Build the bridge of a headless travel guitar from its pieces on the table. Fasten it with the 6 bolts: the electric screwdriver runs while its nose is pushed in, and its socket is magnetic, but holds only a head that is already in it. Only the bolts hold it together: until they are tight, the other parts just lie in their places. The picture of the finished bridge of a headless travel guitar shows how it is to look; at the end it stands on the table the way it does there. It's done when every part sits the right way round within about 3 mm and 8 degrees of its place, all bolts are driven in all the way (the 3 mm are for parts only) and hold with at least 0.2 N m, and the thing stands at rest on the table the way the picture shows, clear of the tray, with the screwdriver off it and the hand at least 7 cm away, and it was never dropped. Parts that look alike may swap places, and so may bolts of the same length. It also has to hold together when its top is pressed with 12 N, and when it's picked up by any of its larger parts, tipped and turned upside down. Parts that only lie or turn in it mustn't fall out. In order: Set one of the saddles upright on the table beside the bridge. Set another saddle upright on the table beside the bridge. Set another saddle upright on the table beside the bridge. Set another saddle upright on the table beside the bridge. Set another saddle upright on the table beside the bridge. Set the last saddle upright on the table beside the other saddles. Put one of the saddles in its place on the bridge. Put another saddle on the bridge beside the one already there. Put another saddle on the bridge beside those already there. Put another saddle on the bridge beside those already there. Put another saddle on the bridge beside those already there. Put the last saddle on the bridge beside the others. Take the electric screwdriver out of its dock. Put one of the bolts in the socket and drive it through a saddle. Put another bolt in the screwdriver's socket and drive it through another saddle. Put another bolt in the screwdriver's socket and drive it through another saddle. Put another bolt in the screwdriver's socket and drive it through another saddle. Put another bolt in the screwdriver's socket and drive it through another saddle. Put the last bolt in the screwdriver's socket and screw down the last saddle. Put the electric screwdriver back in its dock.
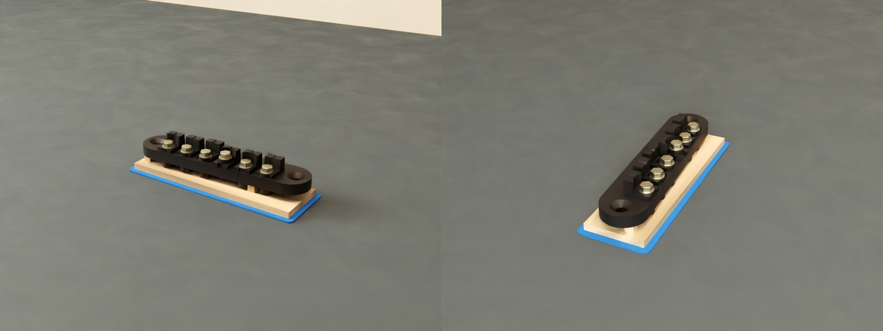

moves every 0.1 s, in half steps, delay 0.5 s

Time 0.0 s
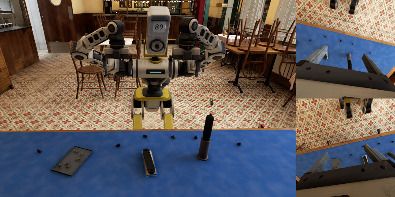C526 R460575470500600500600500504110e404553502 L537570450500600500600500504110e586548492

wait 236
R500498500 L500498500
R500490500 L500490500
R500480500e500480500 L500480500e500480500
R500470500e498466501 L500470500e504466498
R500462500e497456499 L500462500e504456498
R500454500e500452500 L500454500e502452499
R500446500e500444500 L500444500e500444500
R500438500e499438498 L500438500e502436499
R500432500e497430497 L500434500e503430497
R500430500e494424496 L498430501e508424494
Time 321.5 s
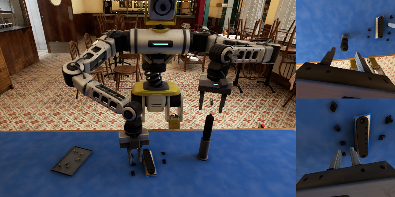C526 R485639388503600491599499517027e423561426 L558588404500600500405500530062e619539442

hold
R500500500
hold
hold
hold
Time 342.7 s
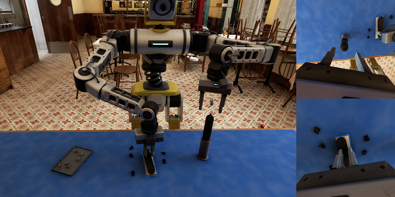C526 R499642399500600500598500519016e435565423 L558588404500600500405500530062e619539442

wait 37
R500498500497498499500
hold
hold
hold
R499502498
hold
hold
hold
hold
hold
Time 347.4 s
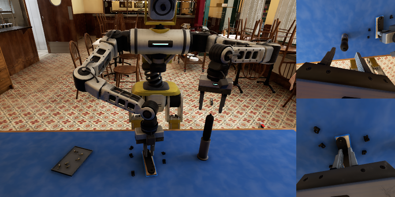C526 R499641399501600499598500519016e434565423 L558588404500600500405500530062e619539442

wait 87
R500500500500500500504
hold
hold
R500496500
R500488500
R500478500
R502470499500502500500
R505470502500510500500
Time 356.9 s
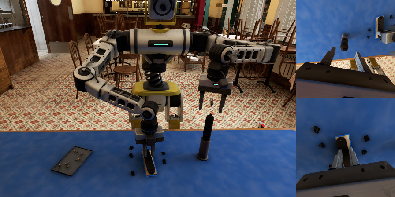C526 R499642399501600499598500519020e434565423 L558588404500600500405500530062e619539442

R510474507501524502506
R518486511503542501500
R527496512502560499500
R531506514500572500500
R533510518500578500500
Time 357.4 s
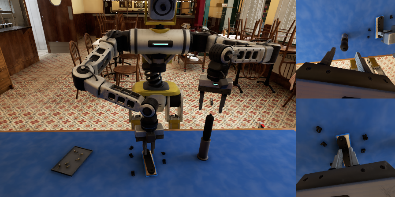C526 R499637399501600499598500519020e434563423 L558588404500600500405500530062e619539442

R534512517500582500500
R534516517500582500500
R533518518500580500500
R532520516499576498500
R526522514499560498500
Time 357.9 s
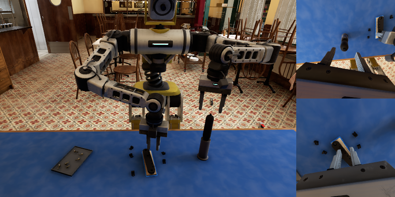C526 R505634402500600500597500475026e437564422 L558588404500600500405500530062e619539442

R518522510500542500500
R509518505500524500500
R504512500500510500500
hold
R500502500
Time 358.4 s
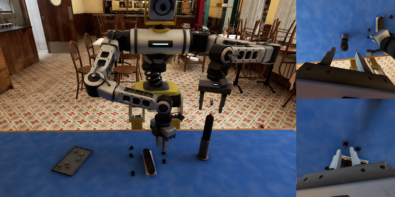C526 R514639407500600500554500416026e445571424 L558588404500600500405500530062e619539442

hold
hold
hold
hold
hold
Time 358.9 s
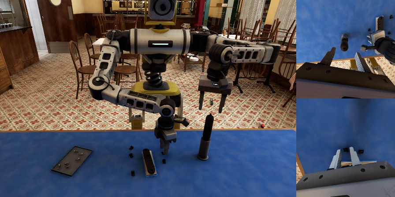C526 R516643408500600500535500406026e448575425 L558588404500600500405500530062e619539442

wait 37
R500504500
R500510500
R500512500
R500512500
R500512500
R500510500
R500510500
R499510498499502498500
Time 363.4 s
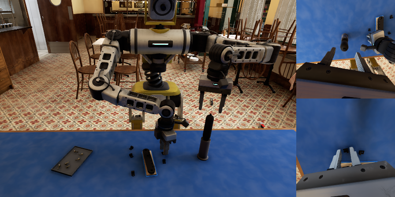C526 R516644408500600500535500406026e448575425 L558588404500600500405500530062e619539442

R500500500500500500500
hold
hold
hold
hold
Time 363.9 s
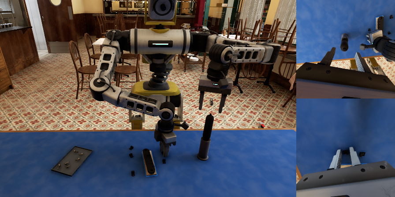C526 R516646408500600500535500406026e448576426 L558588404500600500405500530062e619539442

hold
R500500500500500500497
hold
R500500500500502500497
hold
R500500500500500500497
hold
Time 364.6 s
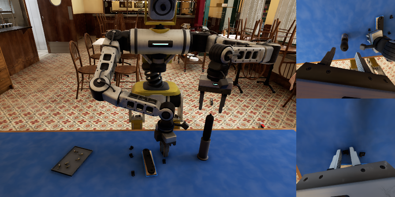C526 R516646408500600500535500406026e448576426 L558588404500600500405500530062e619539442

R500500500500500500497
hold
R500500500500500500497
hold
R500500500499500498497
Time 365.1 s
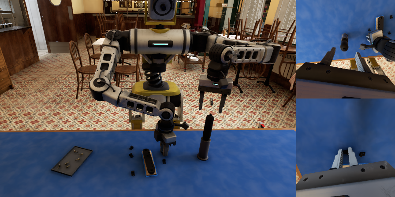C526 R516646408500600500535500406016e448576426 L558588404500600500405500530062e619539442

R500496500499500498497
R500488500500500500497
R502478499
R502472499
R500472500500500500497
R498476501
R498484501
hold
